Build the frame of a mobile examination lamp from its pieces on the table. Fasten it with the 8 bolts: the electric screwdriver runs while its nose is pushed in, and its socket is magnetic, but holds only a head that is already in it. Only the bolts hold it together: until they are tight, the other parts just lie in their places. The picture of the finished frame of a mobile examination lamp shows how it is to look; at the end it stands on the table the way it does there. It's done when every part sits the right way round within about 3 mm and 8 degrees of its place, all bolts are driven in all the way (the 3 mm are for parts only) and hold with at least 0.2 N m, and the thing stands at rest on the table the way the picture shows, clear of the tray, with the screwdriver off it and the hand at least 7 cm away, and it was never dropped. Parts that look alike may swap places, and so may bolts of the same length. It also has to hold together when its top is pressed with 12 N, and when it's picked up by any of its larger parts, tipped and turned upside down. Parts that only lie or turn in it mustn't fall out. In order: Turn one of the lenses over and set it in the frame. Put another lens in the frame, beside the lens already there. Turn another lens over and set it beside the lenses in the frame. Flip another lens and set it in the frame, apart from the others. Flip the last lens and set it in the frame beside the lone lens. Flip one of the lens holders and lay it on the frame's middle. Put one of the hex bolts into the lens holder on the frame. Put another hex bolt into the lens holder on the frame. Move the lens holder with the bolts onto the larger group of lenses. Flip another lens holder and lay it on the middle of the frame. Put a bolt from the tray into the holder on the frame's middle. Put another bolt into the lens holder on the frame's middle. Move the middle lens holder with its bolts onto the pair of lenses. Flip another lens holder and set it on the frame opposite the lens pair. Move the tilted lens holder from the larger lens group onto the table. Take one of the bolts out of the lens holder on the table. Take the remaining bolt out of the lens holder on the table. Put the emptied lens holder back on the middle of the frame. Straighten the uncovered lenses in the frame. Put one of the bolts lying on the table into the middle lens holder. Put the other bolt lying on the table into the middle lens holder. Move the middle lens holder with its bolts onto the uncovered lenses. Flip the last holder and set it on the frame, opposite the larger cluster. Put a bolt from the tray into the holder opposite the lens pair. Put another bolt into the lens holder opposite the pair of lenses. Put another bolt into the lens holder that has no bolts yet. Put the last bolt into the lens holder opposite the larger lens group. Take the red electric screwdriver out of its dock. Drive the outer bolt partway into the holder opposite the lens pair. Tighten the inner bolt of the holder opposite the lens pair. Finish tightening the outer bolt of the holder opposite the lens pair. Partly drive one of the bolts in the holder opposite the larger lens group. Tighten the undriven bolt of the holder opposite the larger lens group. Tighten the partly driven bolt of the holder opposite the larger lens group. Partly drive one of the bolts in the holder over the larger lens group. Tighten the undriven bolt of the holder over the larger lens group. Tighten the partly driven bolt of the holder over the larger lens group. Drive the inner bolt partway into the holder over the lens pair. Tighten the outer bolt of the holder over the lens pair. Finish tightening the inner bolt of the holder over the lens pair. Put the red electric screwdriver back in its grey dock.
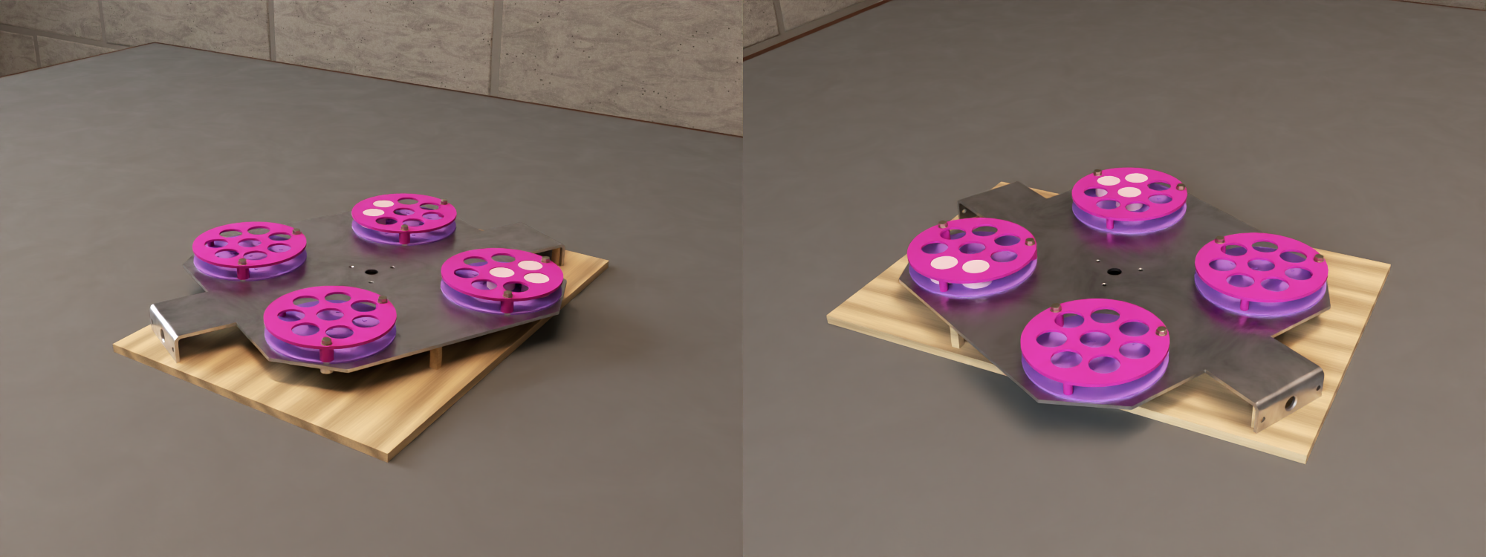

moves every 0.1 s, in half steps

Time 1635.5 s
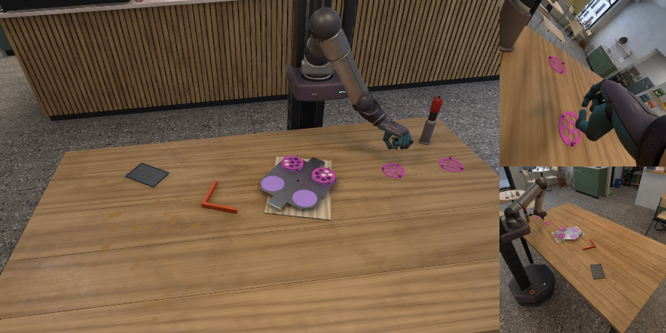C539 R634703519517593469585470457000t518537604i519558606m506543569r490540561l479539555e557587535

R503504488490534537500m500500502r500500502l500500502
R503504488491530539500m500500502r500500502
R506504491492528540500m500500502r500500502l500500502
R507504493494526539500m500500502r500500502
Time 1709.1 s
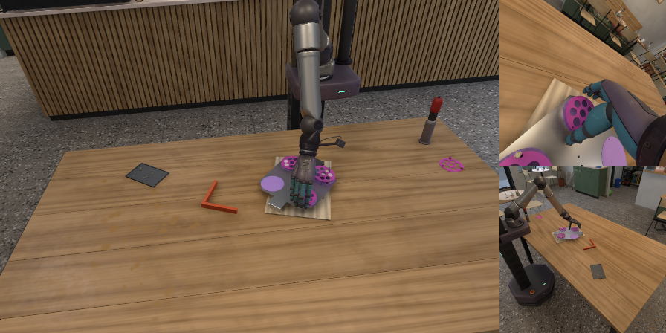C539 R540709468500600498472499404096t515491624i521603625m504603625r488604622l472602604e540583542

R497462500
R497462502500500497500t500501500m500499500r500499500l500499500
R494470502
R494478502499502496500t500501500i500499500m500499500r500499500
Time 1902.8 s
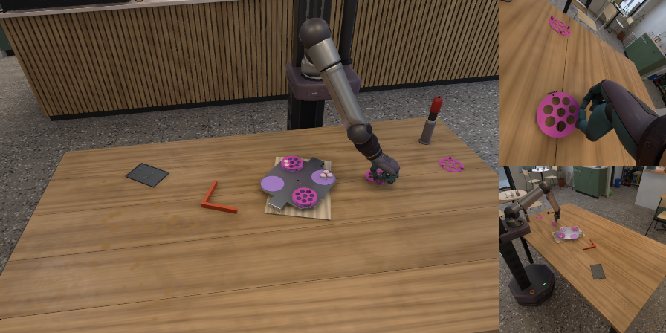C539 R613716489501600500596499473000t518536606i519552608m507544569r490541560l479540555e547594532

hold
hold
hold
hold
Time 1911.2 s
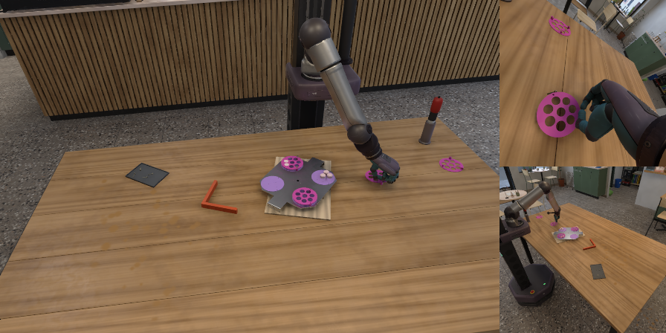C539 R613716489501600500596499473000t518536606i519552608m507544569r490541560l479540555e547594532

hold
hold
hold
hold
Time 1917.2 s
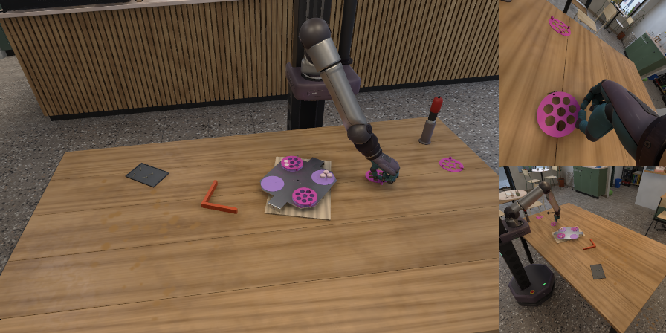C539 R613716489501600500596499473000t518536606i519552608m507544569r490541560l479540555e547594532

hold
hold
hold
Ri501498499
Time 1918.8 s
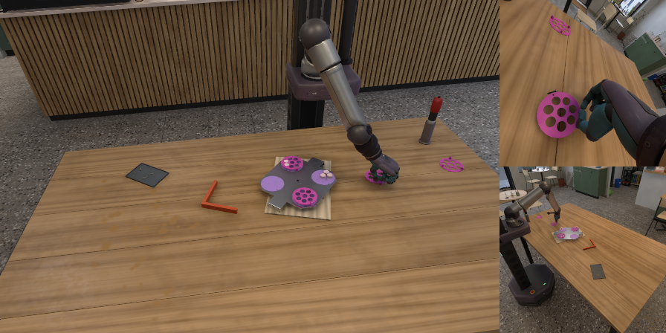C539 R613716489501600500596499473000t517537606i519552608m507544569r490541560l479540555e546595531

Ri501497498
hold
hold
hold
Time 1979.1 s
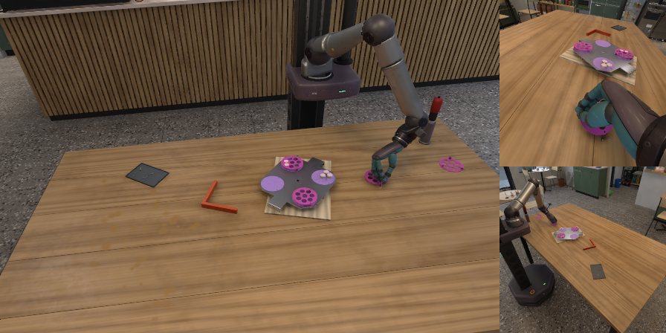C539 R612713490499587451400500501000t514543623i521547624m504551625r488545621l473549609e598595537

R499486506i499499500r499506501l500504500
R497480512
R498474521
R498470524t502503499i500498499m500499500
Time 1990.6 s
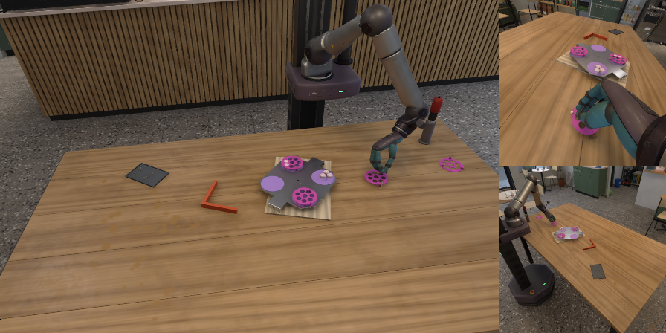C539 R612706495499589454400499500001t515539624i521554625m504555625r487556622l473557609e596589541

R495504484531484502500t500491501i500509501m500508501r500508500l499508500
R495506484537482503500t500496500i500505500m500504500r500504500l500505500
R494508482538480505500t500492500i500508500m500507500r500507500l500507500
R494508482538480505500t500497500i500503500m500503500r500503500l500503500
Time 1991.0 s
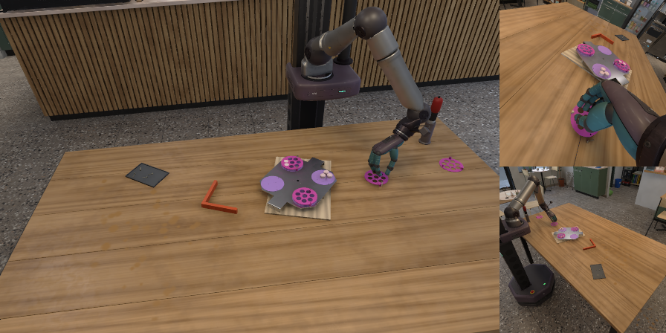C539 R612707493501595470400498491014t515533624i521561625m504561625r487562622l472564609e591590538

R496508481537482503500t500493500i500507500m500507500r500507500l500507500
R494508482535482504500t500497500i500503500m500503500r500503500l500503500
R494508485530486503500t500495500i500505500m500505500r500505500l500505500
R497506490521488502500
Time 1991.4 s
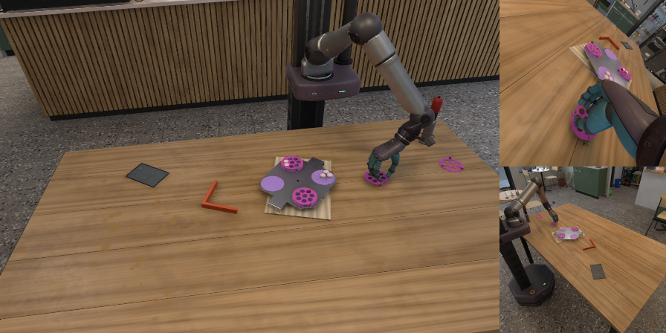C539 R611709490501600491402499481027t515526624i521568625m504568625r487569622l472571609e587593534

R496502495513494501500
R499500498507496500500
hold
hold
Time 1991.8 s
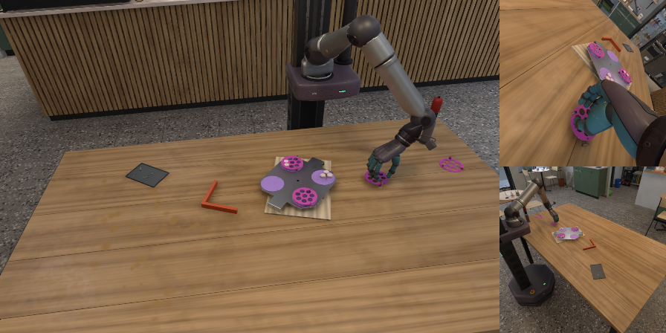C539 R611709490501600495402500478030t515525624i521569625m504569625r487570622l472572609e586594533

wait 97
Rt501501500i500499500r500499500l500499500
R498502501m500499500
R498506501r500496500l500497500
R498512501503500500500t500504500i500498500
R496516501506500501500t500505499i500497499m500499499r500497500l500496500
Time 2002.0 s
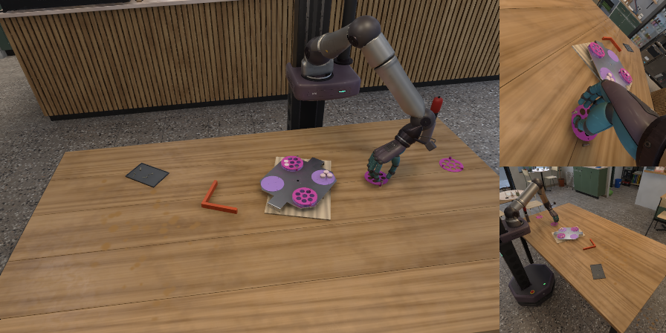C539 R611710490501600496402500478027t515527624i521568625m504569625r487567622l472569609e586595533

R496520501t500506499i500497499m500498499
R496520501t500505499i500497500m500498500
R497516500503500500500i500498500
R498512501m500498500
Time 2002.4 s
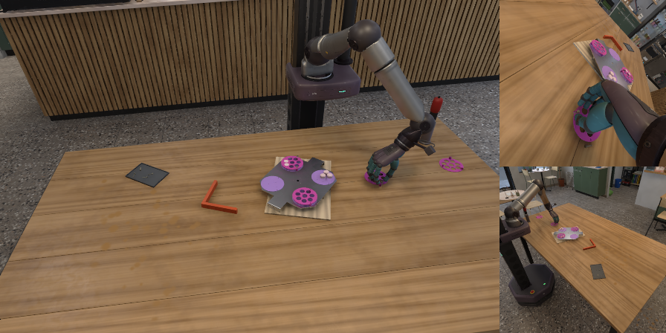C539 R611713490500600498402500478018t515533623i521564625m504567625r487565622l472567609e586597531

R498508501t500502500i500498500
R498506501m500498500
Rt500502500
Rt499495502i500502501
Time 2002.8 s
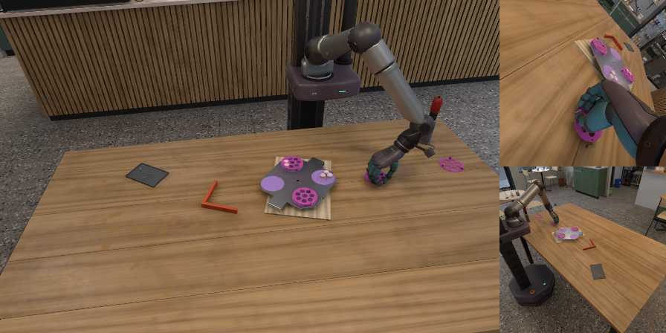C539 R611715490500600499402500478014t516535623i521562625m504564625r487565622l472567609e586599531

hold
Rm500500501
Rt500497500
Rm500501501
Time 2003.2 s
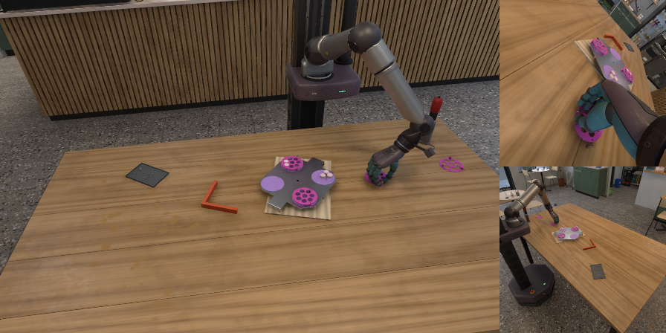C539 R611715489500600499402500478018t515531625i521564626m504564625r487565622l472567609e586599531

Rt500497500
hold
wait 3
Rt501500500m500502500
hold
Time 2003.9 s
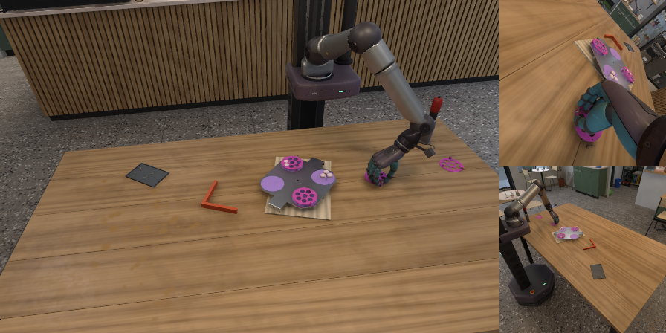C539 R611715489500600499402500478021t515528624i521564626m504564625r487565622l472567609e586599531

R498500504
Rt501501500
hold
Rt500501500
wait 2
Rm501500501
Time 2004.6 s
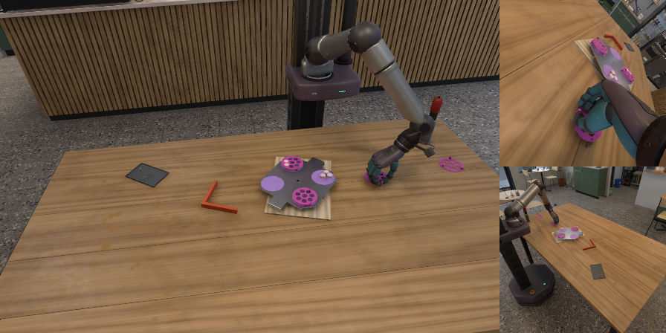C539 R611715490500600499402500478021t516529624i521564626m504565625r487565622l472567609e586598531

hold
Rt499500500
hold
Rm499500500
hold
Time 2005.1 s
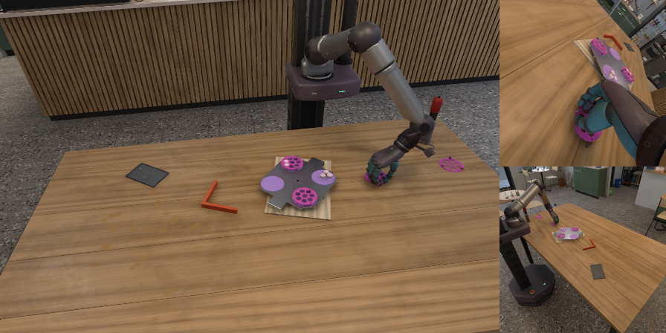C539 R610715490500600499402500478020t515529624i521564626m505565625r487565622l472567609e586598531

R498502501
hold
hold
hold
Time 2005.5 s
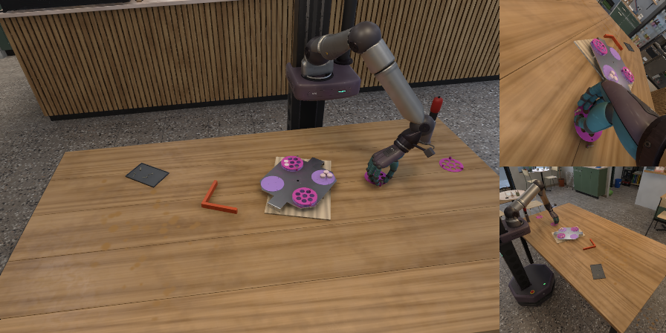C539 R610715490500600499402500478020t515529624i521564626m504564625r487565622l472567609e586598531

hold
hold
hold
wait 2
Rt500500501
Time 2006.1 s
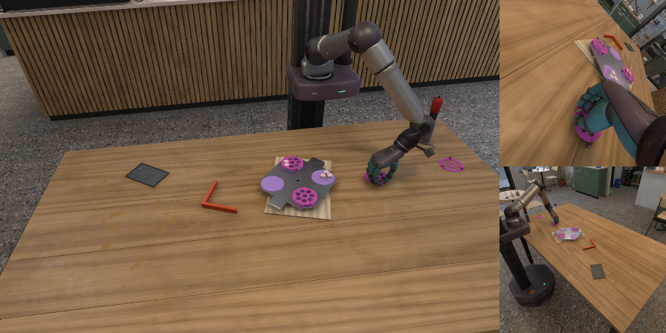C539 R610715490500600499402500478020t515529624i521564626m504564625r487565622l472567609e586598531

hold
R498502501
hold
Rm500501501
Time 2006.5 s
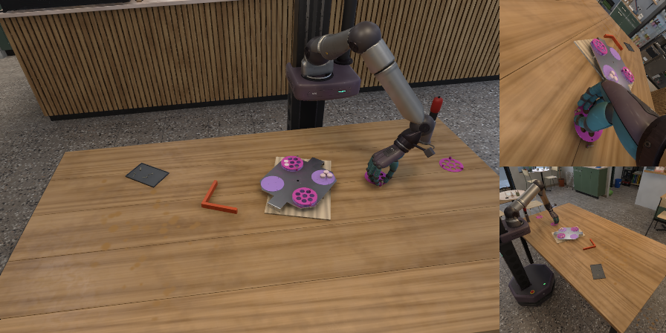C539 R611715490500600499402500478020t515530625i521564626m504564625r487565622l472567609e586598531

hold
Rt500500499
hold
Rt501499499
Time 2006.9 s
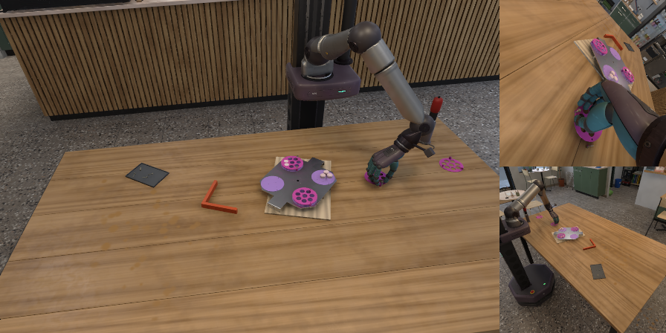C539 R611715490500600499402500478020t515530625i521564626m504564625r487565622l472567609e586598531

hold
hold
hold
hold
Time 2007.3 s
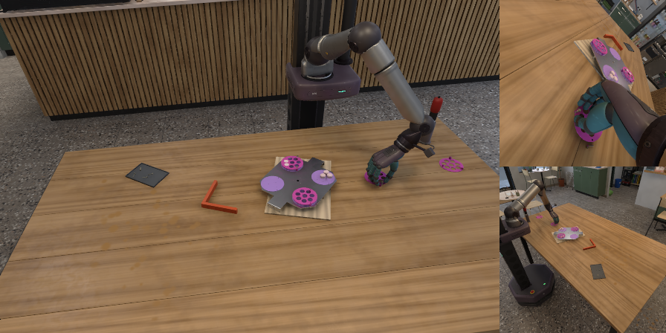C539 R610715490500600499402500478020t515529624i521564626m504564625r487565622l472567609e586599531

Rm500502501
Rt500500501
hold
hold
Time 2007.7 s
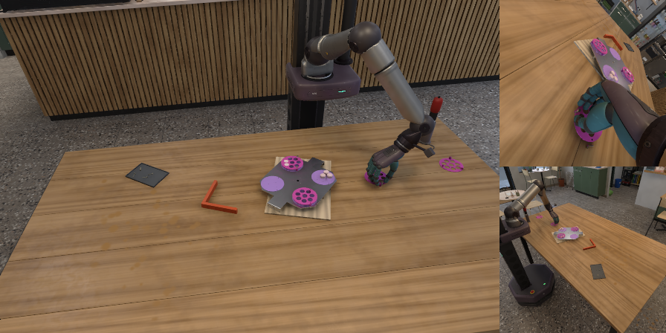C539 R610715490500600499402500478020t515529625i521564626m504564625r487565622l472567609e586599531

hold
hold
Rm500502500
hold
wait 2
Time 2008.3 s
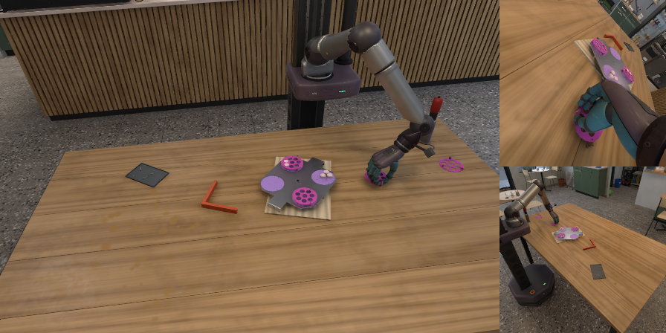C539 R611715490500600499402500478020t515530625i521564626m504564625r487565622l472567609e586599531

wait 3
Rm500502502
hold
hold
Rt500499500
hold
hold
Rt499499500
hold
hold
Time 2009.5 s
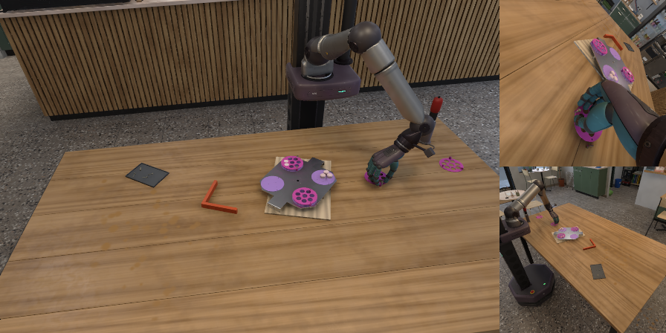C539 R611715490500600499402500478020t515529624i521564626m504564625r487565622l472567609e586599531

Rm500502501
Rt500499500
hold
hold
hold
Rm500503501
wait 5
Rt500504500i500493499m500496500r500495500l500495500
Rm500495500
Rt500505500i500494500m500495500r500494500l501494500
Rt500505500i500496500m500495500r500494500l501494500
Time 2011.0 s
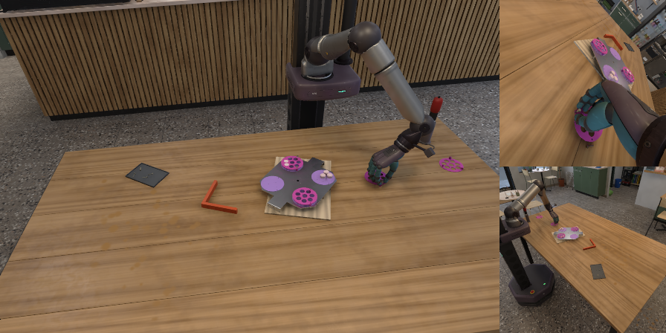C539 R611715490500600499402500478011t515532625i521557625m504560625r487559622l472560609e586599531

Rt500505500i500496500m500495500r500494500l500494500
Rt500505500i500495500m500501500r500494500l500495500
Rt500506500i500495500m500503500r500495500l500496500
Rt500506500
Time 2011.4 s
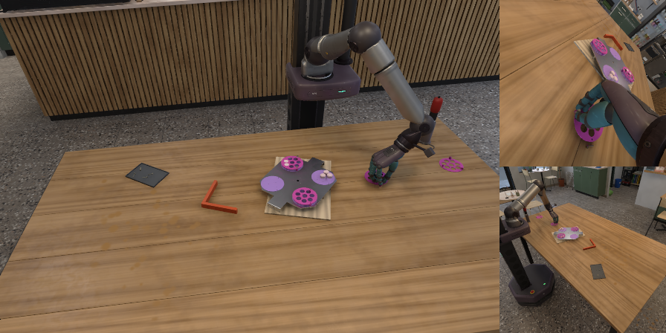C539 R610715490500600499402500478005t515537625i521553626m504559625r487552622l472554609e586598531

Rt500503499i500498499m500499500r500497500l500497500
Rt501508497i500495498m500497500
Rt501513495i499492497m500496499
Rt502515494i499491496
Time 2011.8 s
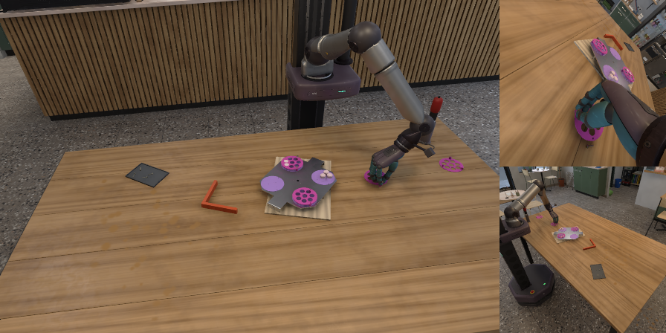C539 R611715490500600499402500478000t514540624i521553626m504556625r487550622l472552609e586598531

Rt503513495m500498499
Rm500498499r500499500
R500500503497500500500t503508497i499494498
R498498501496500498500r500501500l500501500e508494504
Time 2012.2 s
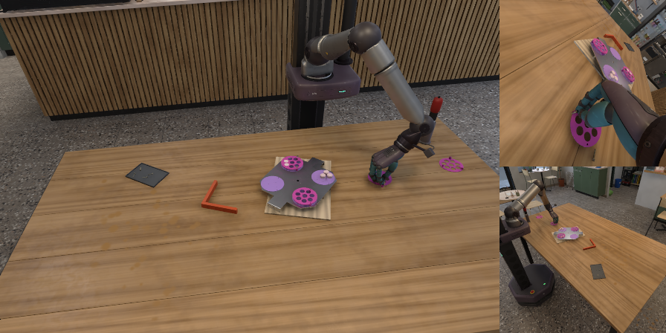C539 R611715490500600498402500478000t513546621i521549624m504555624r487549622l472551609e586599531

R500500503493500497500t503507498
R498500504490500497500
R498500504489500498500
R498500504489500498500
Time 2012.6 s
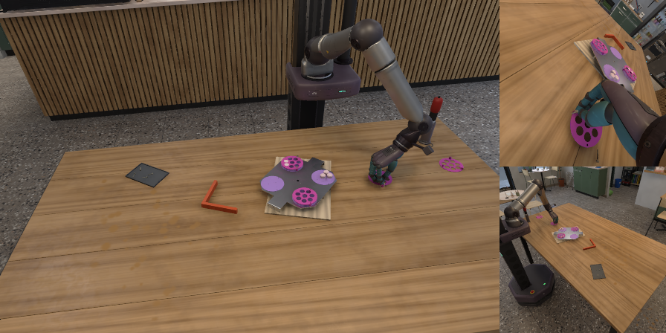C539 R611715490501600493402500478000t513547622i520549624m504555624r487550622l472552609e588597532

R498500504489500498500
R498500504488500497500
R498498504488500497500
R498498504488500497500
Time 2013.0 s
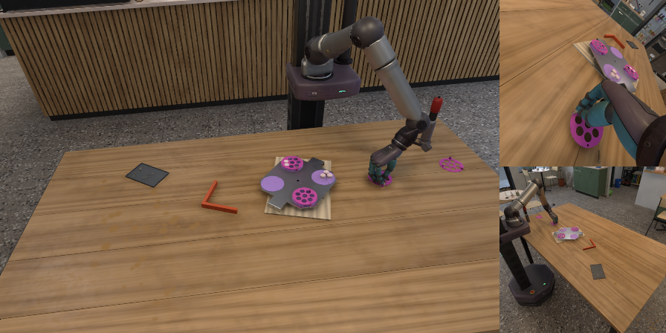C539 R611715490502599488402500478000t513547622i520549624m504555624r487550622l472552609e588595533

R498498504488500497500r500501500
R498498504486500495500
R498498504486500495500i500494498
R498498504485500496500
